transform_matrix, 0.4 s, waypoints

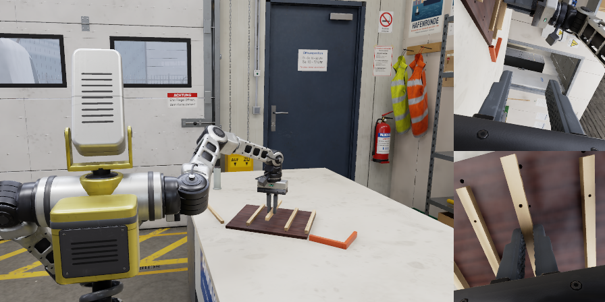R 419 -574 824, 0 0 -100, 52 85 0, 11. L 340 -282 899, 0 -100 0, 0 0 100, 40. Base. Camera -881 -129 1301, 96 -20 -17, -20 -98 0
right matrix: -0.852 0.524 0.000 0.419 0.524 0.852 0.004 -0.574 0.002 0.003 -1.000 0.824; gripper: 0.011
left matrix: 1.000 0.003 -0.003 0.340 -0.003 0.000 -1.000 -0.282 -0.003 1.000 0.000 0.899; gripper: 0.040
base: 0.000 0.000 0.000

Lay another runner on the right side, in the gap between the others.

right matrix: -0.846 0.533 -0.001 0.435 0.533 0.846 0.007 -0.578 0.005 0.005 -1.000 0.794; gripper: 0.000
left matrix: 1.000 0.002 -0.003 0.340 -0.003 0.000 -1.000 -0.282 -0.002 1.000 0.000 0.899
